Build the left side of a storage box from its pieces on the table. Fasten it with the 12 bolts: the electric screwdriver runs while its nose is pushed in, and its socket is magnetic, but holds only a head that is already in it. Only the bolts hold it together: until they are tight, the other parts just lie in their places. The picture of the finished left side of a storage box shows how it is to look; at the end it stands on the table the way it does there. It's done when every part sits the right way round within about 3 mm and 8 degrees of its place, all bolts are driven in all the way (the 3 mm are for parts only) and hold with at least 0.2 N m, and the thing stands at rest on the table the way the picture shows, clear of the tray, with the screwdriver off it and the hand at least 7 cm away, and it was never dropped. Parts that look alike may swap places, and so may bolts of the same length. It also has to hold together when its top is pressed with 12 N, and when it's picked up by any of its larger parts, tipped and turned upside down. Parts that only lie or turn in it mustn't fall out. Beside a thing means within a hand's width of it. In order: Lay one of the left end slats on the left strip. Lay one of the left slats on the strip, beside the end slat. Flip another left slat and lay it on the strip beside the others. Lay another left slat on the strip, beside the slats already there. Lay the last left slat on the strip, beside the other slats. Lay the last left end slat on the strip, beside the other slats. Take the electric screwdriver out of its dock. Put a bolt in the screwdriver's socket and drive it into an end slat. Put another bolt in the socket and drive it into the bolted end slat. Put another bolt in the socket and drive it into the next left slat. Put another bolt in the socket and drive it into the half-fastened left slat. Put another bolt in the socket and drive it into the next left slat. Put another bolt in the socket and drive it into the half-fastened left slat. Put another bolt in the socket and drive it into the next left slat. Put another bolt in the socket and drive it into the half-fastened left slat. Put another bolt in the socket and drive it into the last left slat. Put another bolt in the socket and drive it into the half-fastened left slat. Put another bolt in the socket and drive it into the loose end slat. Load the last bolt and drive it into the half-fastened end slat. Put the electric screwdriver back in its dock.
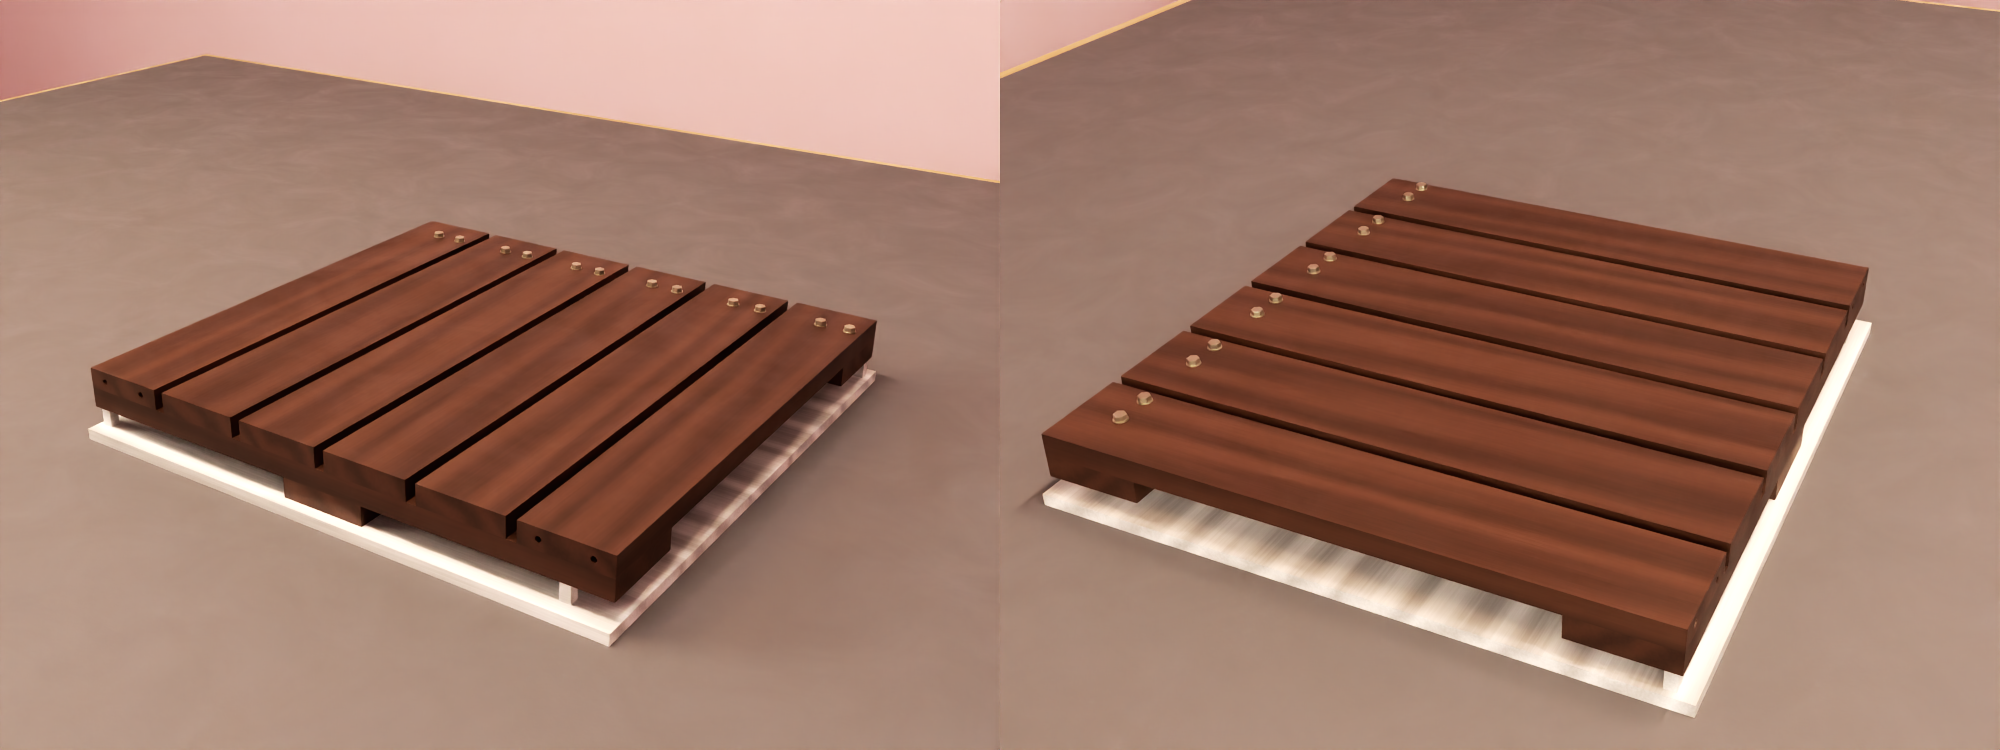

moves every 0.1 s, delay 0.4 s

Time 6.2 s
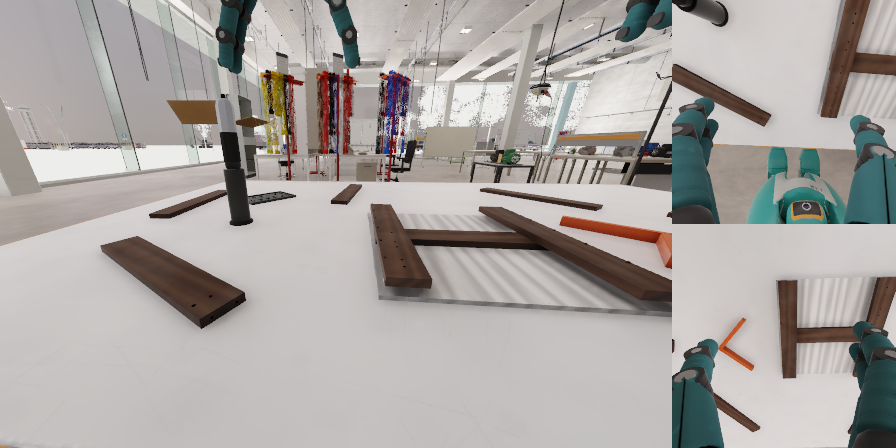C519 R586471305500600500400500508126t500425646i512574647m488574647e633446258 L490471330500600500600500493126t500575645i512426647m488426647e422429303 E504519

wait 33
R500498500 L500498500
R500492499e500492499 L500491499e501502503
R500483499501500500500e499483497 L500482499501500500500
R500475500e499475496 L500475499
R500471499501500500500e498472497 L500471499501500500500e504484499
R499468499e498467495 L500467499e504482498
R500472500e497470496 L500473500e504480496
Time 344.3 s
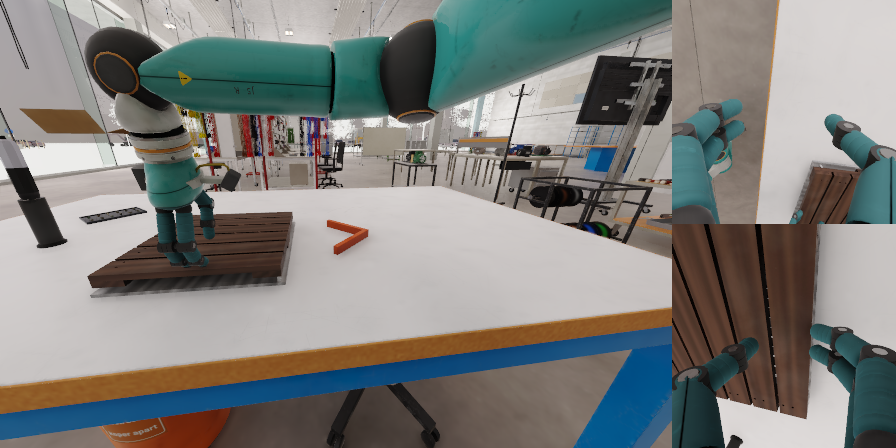C520 R446539334494596526513527405050t500466645i512533646m488533646e524482325 L358515286500600500475500597079t500549645i512452647m488452646e384440218 E470520

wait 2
R500497500
R501493500t500498500i500502500m500502500
R503485500498500500500t500497500i500503500m500503500
R507478501495500499500i500502500m500502500
R512471502491500498500t500493500i500507500m500507500
R515466503488500497500t500498500i500503500m500502500
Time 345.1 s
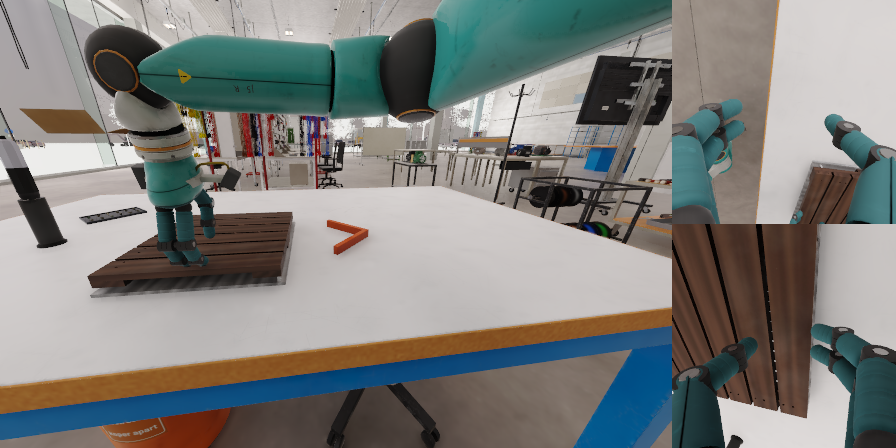C520 R446538334494596526513527405052t500465646i512534646m488534646e524482325 L358515286500600500475500597079t500549645i512452647m488452646e384440218 E470520

R516467504488500497500t500491500i500509500m500509500
R515471504488501497500t500498500i500502500m500503500
R511479503491501497500t500492500i500508500m500508500
R508487502494500498500
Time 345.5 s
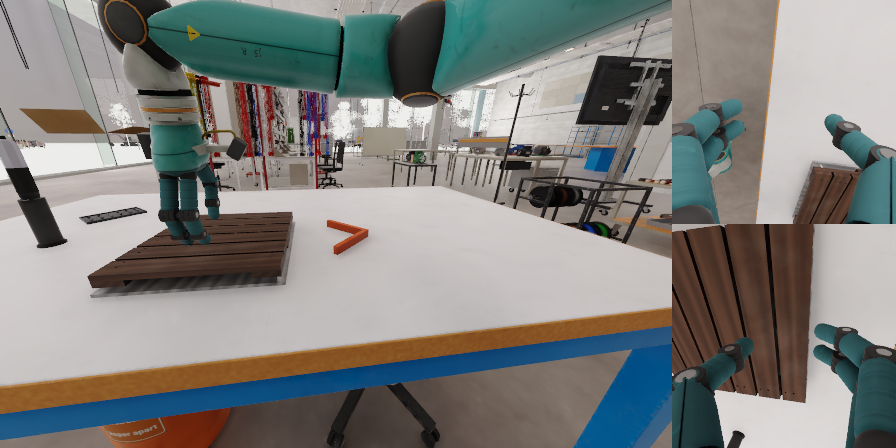C520 R450528334496598517513517402061t500460646i512538646m488538646e527478326 L358515286500600500475500597079t500549645i512452647m488452646e384440218 E470520

R504494500
hold
R500500500
hold
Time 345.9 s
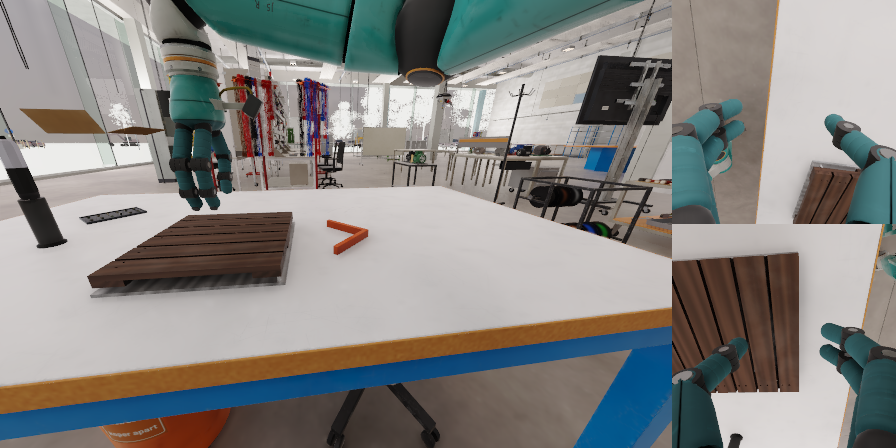C520 R456517335500600502513502401074t500454646i512545647m488545647e529472328 L358515286500600500475500597079t500549645i512452647m488452646e384440218 E470520

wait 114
R502499500500499500500
R506498502501495500500
R513495505502490501500
R522491508503483501500
R531487511505477501500
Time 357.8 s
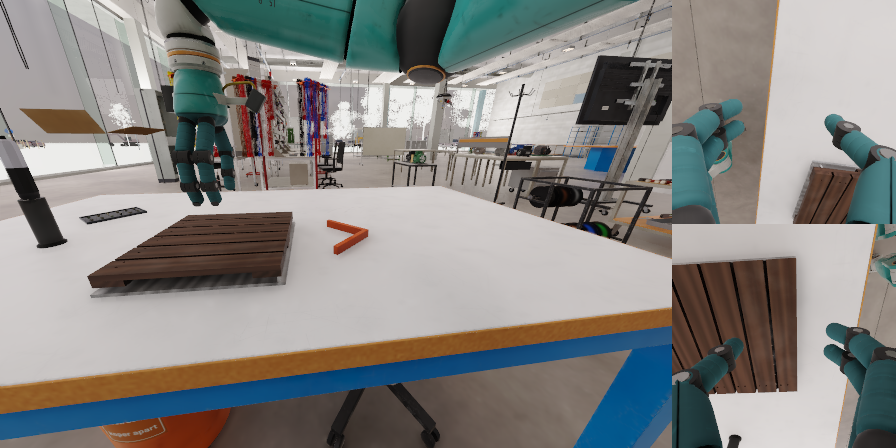C520 R457516335500600501513501401080t500451646i512548646m488548647e530471328 L358515286500600500475500597079t500549645i512452647m488452646e384440218 E470520

R538484514506472501500
R542482515507468501500
R542481516507467500500
R541481517508468499500
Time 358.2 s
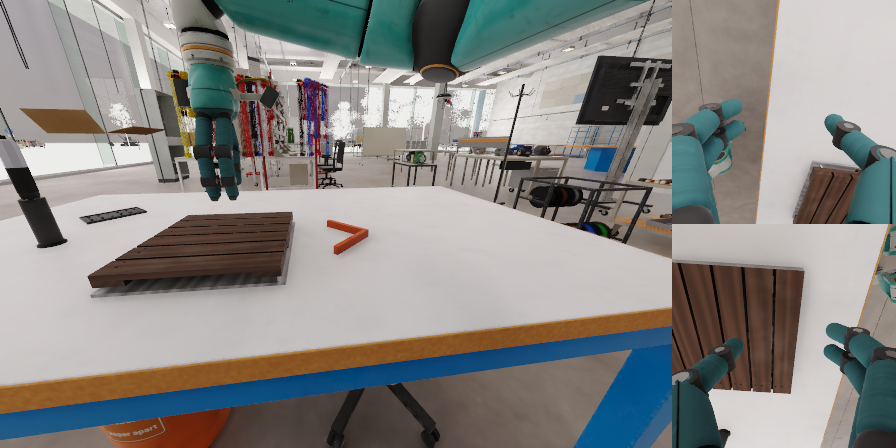C520 R462513337499600503528504404080t500451646i512548646m488548647e536470330 L358516286500600500475500597079t500549645i512452647m488452646e384440218 E470520

R541482517509468499500
R541483516509468498500
R542483517509468497500
R542482517510468496500
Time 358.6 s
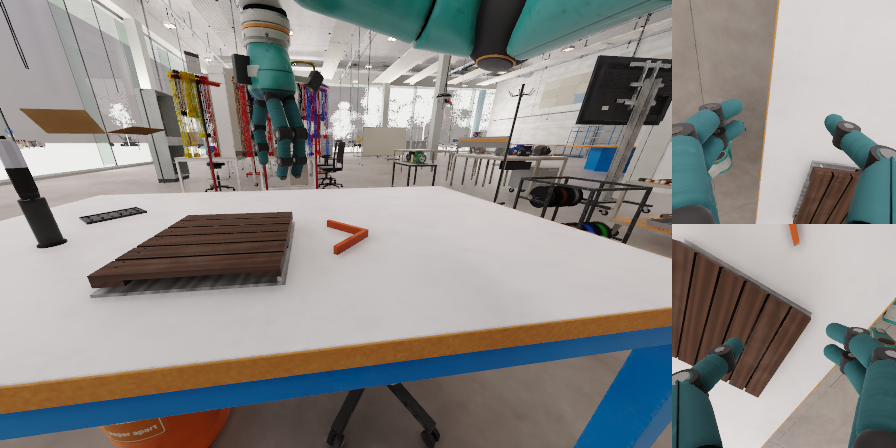C520 R479506344494599512567513427080t500451646i512548646m488548647e555466333 L358515286500600500475500597079t500549645i512452647m488452646e384441218 E470520

R542483516510468495500
R542484515511468495500
R542484515511469494500
R541483514511471493500
